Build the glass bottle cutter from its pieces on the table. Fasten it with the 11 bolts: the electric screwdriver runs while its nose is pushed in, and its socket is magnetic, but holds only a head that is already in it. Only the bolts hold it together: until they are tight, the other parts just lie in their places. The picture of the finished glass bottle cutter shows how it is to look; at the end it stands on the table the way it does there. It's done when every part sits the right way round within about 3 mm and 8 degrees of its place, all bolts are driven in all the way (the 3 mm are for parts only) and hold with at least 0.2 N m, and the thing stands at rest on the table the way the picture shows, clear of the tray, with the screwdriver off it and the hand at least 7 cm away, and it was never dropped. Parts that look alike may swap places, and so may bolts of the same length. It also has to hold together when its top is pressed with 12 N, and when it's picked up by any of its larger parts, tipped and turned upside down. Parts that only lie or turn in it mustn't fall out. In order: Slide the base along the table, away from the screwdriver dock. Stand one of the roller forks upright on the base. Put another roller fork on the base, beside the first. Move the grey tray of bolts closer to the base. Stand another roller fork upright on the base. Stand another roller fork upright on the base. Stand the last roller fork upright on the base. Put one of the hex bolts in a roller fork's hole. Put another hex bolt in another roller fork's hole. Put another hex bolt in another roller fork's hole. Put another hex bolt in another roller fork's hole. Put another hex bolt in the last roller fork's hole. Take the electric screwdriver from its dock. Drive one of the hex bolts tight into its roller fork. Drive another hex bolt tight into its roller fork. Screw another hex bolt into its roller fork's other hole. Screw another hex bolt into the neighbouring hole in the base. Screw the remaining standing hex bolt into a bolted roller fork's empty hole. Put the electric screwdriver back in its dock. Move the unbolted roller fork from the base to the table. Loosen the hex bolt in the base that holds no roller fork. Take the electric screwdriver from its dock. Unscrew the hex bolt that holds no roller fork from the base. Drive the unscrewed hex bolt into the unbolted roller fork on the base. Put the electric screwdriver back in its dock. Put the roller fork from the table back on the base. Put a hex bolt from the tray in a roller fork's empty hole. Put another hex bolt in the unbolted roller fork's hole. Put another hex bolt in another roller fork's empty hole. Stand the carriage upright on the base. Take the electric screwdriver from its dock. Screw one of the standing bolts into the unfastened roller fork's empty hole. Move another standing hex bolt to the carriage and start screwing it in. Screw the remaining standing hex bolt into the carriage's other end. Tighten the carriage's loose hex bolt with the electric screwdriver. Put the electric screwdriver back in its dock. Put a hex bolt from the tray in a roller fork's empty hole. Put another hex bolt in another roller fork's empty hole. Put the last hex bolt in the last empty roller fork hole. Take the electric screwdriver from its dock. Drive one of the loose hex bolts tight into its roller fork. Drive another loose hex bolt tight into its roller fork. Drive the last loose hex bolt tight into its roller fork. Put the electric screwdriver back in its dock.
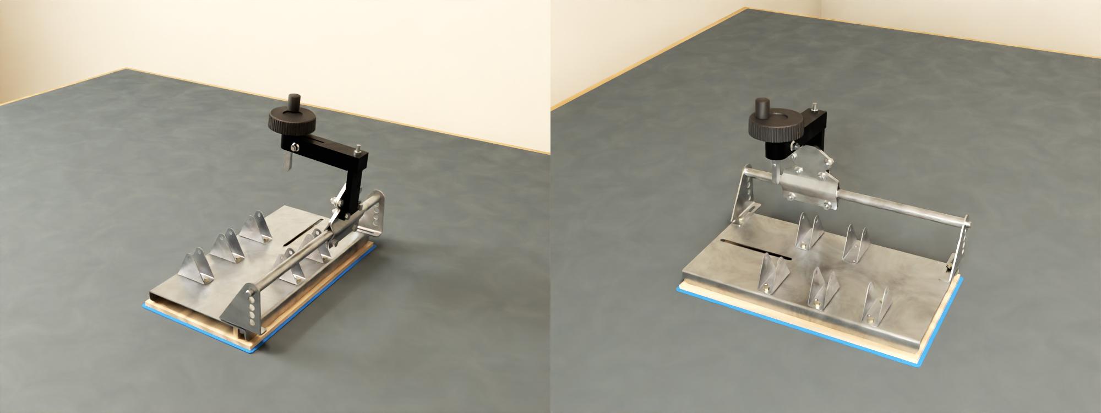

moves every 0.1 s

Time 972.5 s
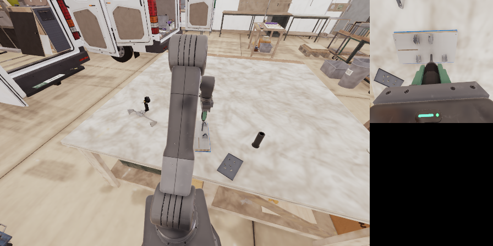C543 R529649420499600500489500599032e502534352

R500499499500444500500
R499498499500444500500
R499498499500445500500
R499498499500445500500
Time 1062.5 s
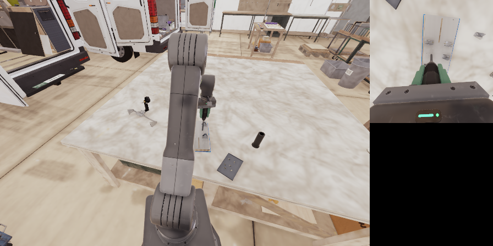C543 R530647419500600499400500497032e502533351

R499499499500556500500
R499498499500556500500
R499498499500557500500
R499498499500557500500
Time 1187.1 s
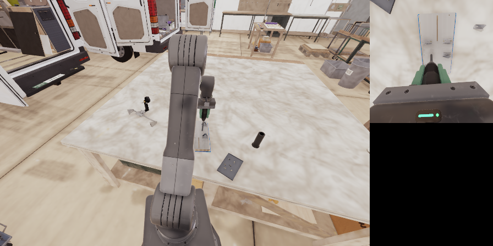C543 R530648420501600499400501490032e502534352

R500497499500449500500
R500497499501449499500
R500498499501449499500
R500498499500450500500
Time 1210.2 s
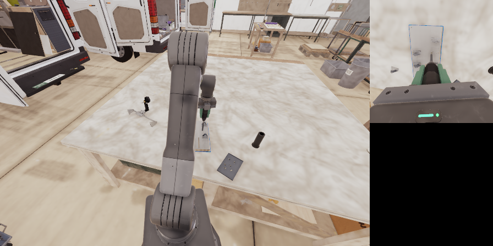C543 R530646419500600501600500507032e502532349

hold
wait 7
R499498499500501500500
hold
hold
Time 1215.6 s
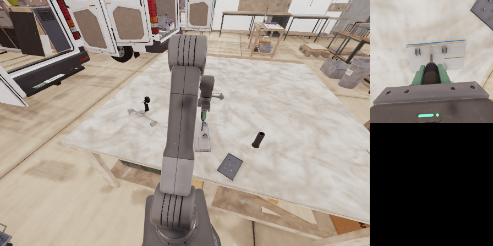C543 R529648421501600499505499400032e501534352

R501501499501446500500
R500501499501446500500
R500500499501446500500
R499500500500445500500
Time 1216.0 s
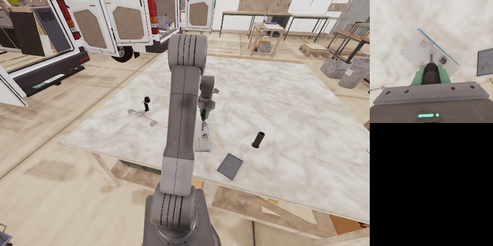C543 R530648421501600500575499434032e501533352

R499500500500454501500
R499500500500474501500
hold
R499498499
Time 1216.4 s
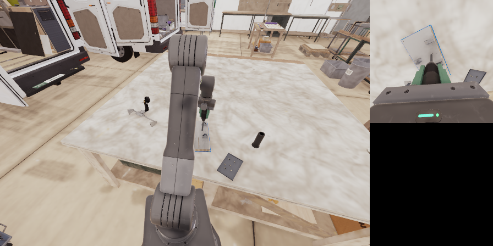C543 R530648421500600500593500463032e502534352

hold
hold
hold
hold
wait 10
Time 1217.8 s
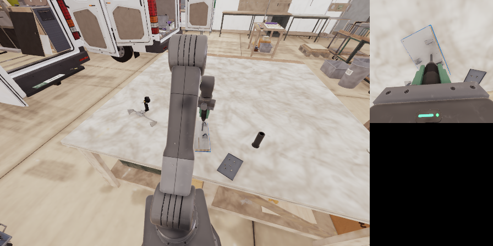C543 R530648421500600500593500462032e502534352

R499497500
R499495501
R499494501
R499494499
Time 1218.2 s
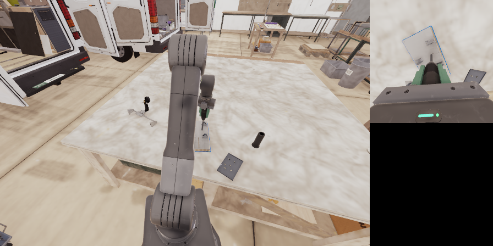C543 R529647421500600500593500462032e502533352

R499494498
R499494498
R500494499
R500495499500512500500
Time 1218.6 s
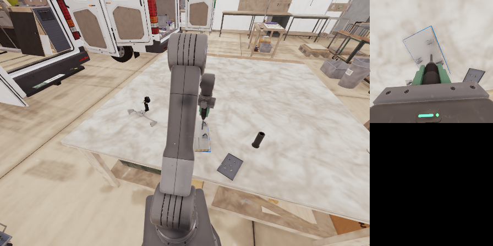C543 R529645421500600500592500461032e501533351

R501497498500534500500
R500498497500550499500
R500498497500556499500
R500498498500556499500
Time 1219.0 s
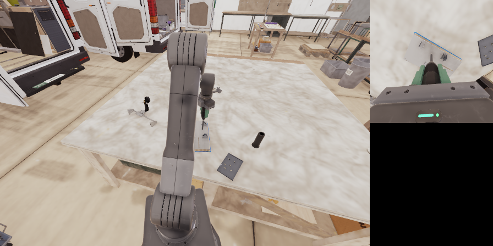C543 R530645421501600500543500410032e501532350

R500499497500556500500
R499499497500556500500
R499498497500556499500
R499498498500556499500
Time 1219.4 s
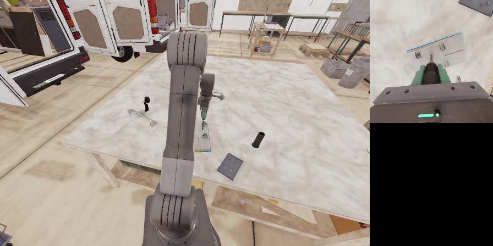C543 R530645420502600499463500407032e501532350

R500498498500556500500
R500498498500556500500
R499498498500556500500
R498499498500556500500
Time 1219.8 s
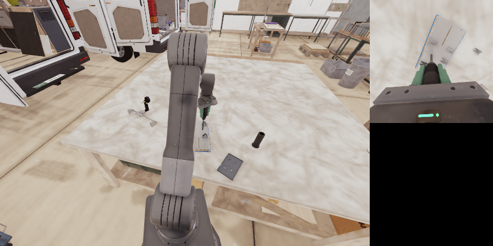C543 R530645419501600499406500465032e501532350

R498499498500557500500
R499499498500557500500
R499498498500556500500
R499498498500556500500
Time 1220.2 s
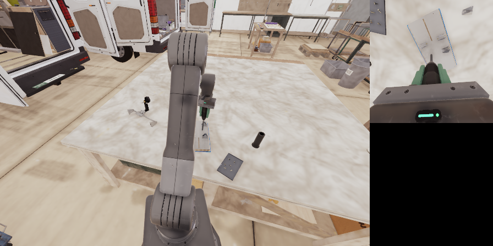C543 R529645419500600498411500545032e501532350

R499498498500556500500
R499498499500556500500
R499498499500556500500
R499498499500557499500
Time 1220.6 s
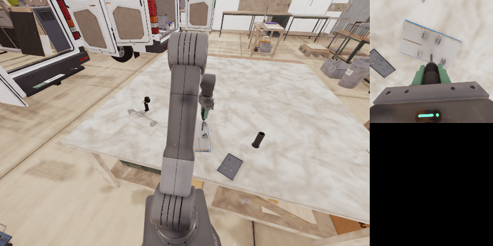C543 R529645419499600499464500593032e502532350

R499499498500557499500
R499498499500556500500
R500498499500556500500
R500498499500556500500
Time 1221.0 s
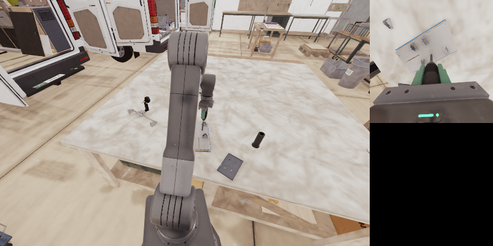C543 R529645419499600500554501584032e502532349

R500498499500556499500
R500498499500556499500
R501498498500556500500
R501498498500544500500
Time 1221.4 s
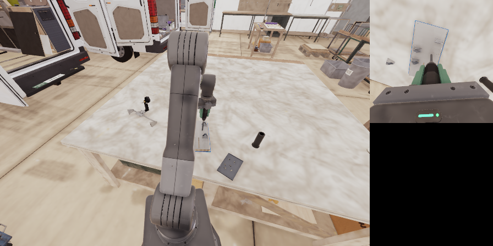C543 R529645419499600501596500528032e502531349

R500498499500522500500
hold
hold
R500499499500500500500
hold
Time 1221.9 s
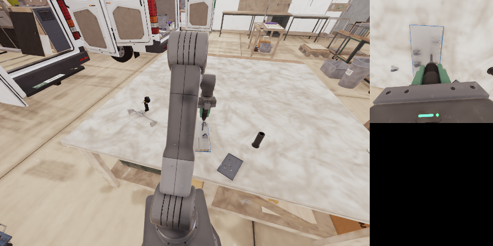C543 R529645419500600501600500509032e502532349

hold
hold
hold
hold
hold
